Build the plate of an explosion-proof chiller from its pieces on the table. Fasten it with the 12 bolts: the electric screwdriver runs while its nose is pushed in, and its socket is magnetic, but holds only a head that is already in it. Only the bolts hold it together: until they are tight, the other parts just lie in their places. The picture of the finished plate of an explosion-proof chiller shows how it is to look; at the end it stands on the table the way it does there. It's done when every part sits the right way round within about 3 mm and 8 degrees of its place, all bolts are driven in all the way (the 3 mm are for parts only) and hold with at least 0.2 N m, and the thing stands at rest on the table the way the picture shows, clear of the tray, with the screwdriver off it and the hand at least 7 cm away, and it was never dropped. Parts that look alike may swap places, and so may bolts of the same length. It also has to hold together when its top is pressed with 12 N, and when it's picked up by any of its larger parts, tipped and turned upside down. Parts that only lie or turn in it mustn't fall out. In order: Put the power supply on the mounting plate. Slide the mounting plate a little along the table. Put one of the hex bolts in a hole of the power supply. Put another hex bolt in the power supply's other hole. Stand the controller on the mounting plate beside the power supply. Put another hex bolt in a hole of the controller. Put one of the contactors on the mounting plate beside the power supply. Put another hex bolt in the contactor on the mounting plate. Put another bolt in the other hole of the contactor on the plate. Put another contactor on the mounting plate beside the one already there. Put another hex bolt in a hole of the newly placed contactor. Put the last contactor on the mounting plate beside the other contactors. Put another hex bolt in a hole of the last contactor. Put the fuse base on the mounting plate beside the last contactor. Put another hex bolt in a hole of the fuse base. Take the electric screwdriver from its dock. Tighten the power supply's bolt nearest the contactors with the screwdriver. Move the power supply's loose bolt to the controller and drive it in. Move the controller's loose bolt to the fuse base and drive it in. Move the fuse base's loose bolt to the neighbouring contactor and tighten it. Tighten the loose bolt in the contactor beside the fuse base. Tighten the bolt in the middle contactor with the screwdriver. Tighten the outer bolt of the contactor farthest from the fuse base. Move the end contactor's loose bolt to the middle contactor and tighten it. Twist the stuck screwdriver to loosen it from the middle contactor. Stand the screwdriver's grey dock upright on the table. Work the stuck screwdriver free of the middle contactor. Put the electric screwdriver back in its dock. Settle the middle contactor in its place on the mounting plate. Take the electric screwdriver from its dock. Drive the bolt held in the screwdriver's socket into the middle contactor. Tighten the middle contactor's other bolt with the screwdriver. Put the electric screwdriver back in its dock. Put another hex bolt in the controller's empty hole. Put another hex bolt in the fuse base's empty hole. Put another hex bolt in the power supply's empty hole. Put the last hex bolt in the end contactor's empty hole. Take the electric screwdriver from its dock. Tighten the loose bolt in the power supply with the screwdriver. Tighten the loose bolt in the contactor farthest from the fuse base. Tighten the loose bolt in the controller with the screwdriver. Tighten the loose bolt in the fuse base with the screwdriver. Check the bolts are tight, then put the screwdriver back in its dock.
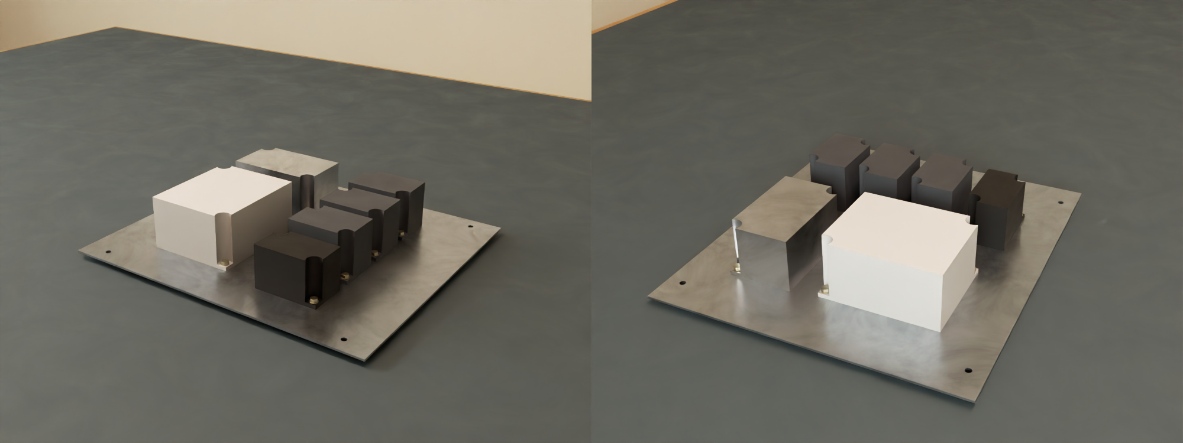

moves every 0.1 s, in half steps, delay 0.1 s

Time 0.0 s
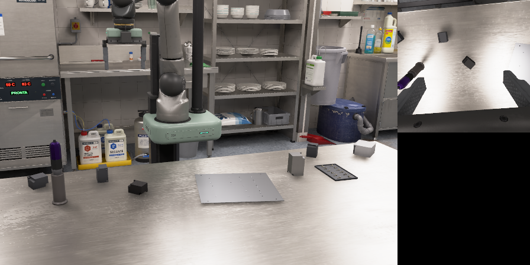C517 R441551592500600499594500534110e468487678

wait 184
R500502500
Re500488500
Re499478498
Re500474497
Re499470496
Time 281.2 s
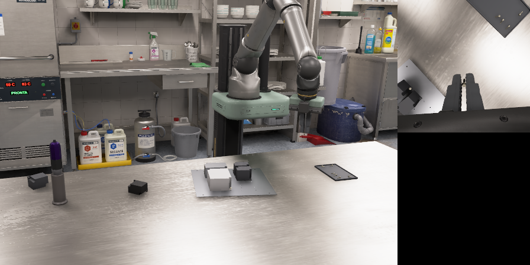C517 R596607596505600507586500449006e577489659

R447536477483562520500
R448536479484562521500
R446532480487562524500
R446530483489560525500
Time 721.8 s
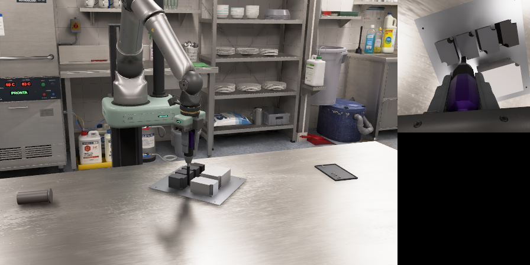C517 R495617577500600505561496579031e447493612

R499498498500500500500
R498500501
R500502500
R500504500
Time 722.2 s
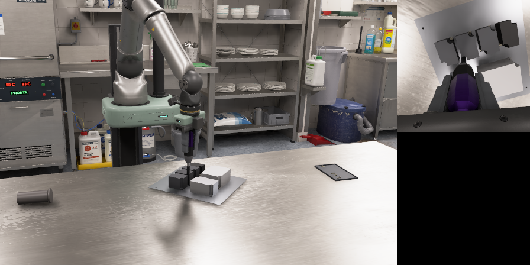C517 R495617578500600504561497579031e447492613

R500506500
R500508500
R500508500
R498508501
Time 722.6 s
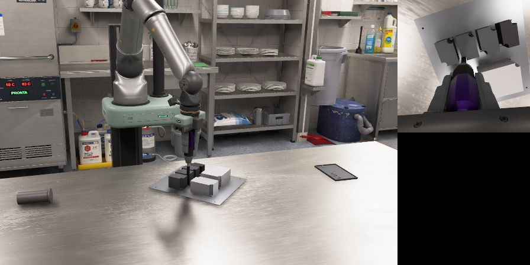C517 R495618578500600504561497579031e447493612

R498508501
R500508500501502502500
hold
R499510498
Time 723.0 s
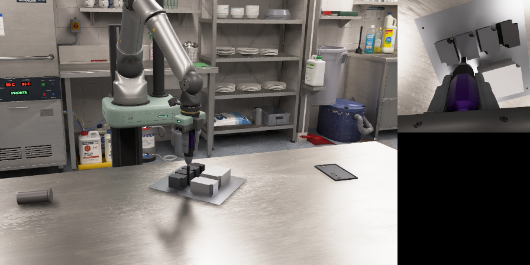C517 R495618578499600503561498579031e448493613

hold
R502508499
hold
hold
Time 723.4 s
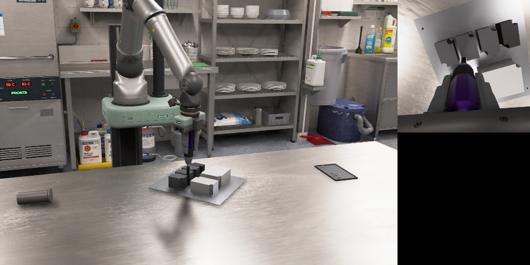C517 R495618578500600504562497579031e447493612

hold
hold
hold
hold
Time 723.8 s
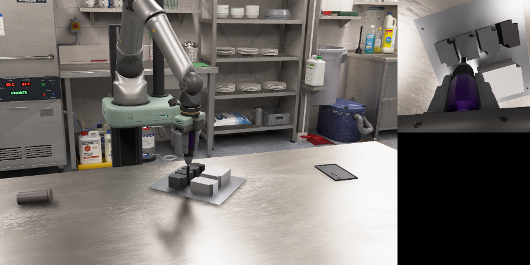C517 R495618578500600504562497579031e447493612

hold
hold
hold
hold
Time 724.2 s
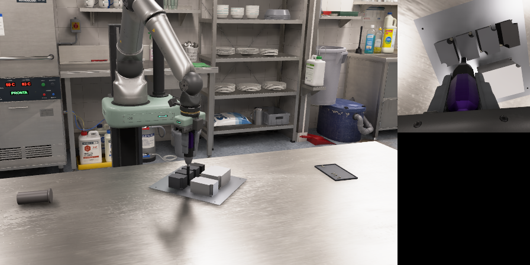C517 R495618578500600504562497579031e447493612

hold
hold
hold
hold
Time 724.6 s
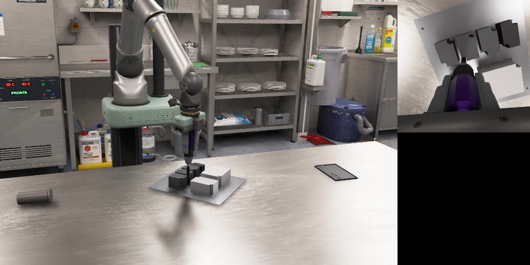C517 R495618578500600504562497579031e447493612

hold
hold
hold
hold
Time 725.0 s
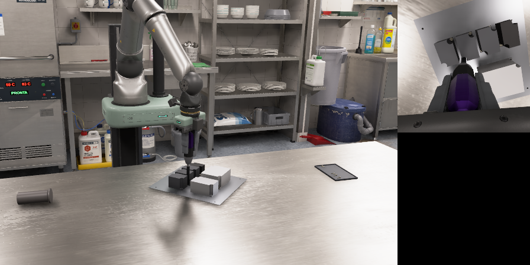C517 R495618578500600504562497579031e447493612

hold
hold
hold
hold
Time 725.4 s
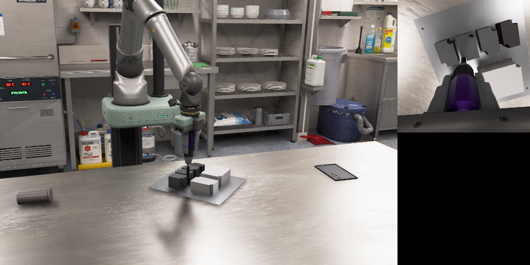C517 R495618578500600504562497579031e447493612

hold
hold
hold
hold
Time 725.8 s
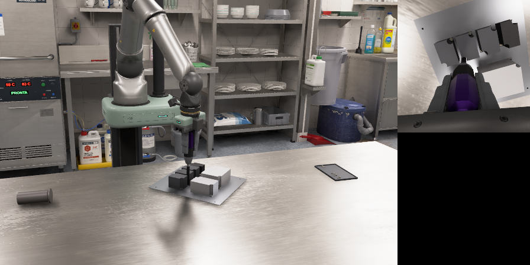C517 R495618578500600504562497579031e447493612

hold
hold
hold
hold
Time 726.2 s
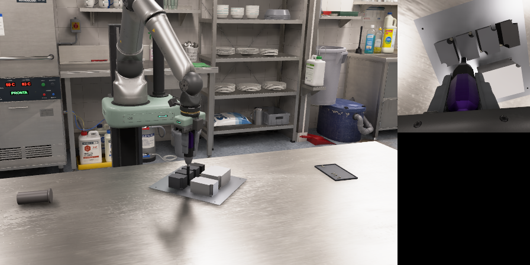C517 R495618578500600504562497579031e447493612

hold
hold
hold
hold
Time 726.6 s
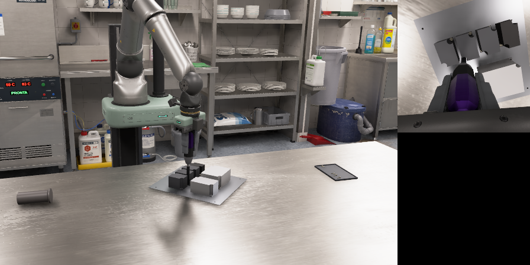C517 R495618578500600504562497579031e447493612

hold
hold
hold
hold
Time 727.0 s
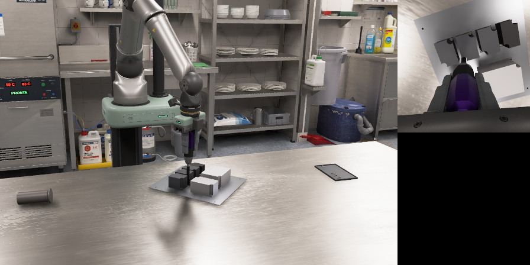C517 R495618578500600504562497579031e447493612

hold
hold
hold
hold
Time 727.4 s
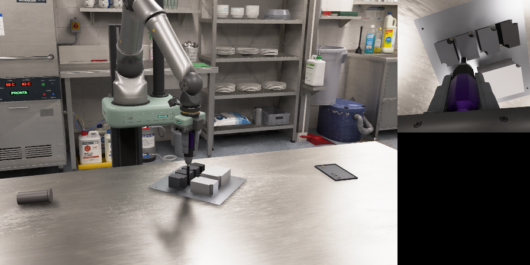C517 R495618578500600504562497579031e447493612

hold
hold
hold
hold
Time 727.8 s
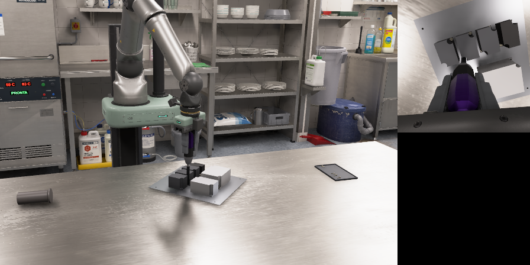C517 R495618578500600504562497579031e447493612

R500504500
R502502499
R502502499
R502500499
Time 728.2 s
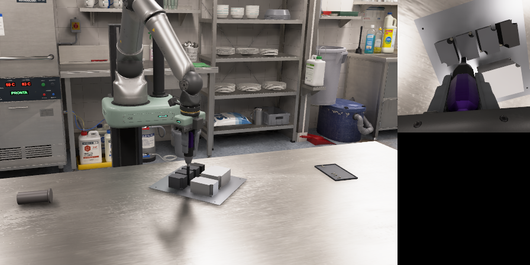C517 R495618578500600504562497579031e447493613

R502498499
R502498499
R502496499
R502494499
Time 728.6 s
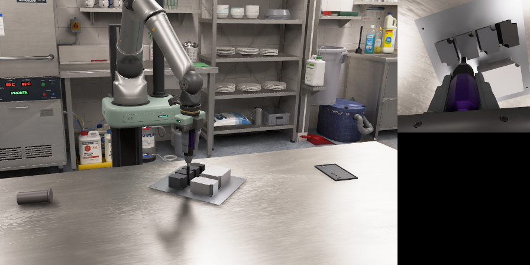C517 R495617578500600504562497579031e447493613

R502492499
R502490499
R502488499
R502486499
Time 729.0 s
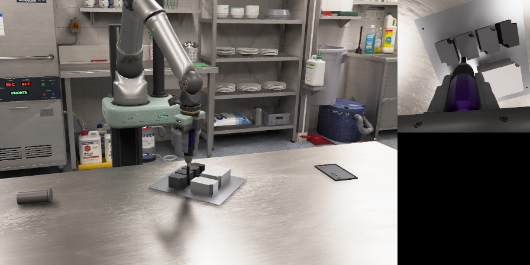C517 R495617578500600504562497579031e447492613

R502484499
R502482499
hold
hold
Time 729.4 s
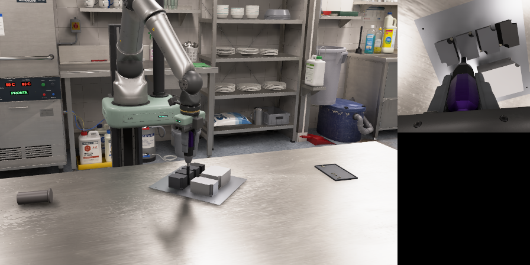C517 R495617578500600504562497579031e447492613

hold
hold
hold
hold
